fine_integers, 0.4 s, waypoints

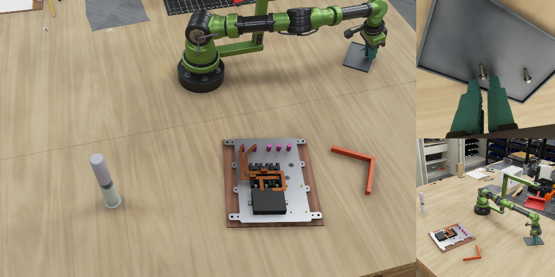R 60 643 24, 0 26 -97, -100 0 0, 12. Camera 1047 -240 1033, -59 15 -79, 24 97 0
6024,64283,2373,-20847,20845,2760,1181

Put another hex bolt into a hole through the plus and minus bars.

5929,64332,1990,-20832,20841,2763,1181
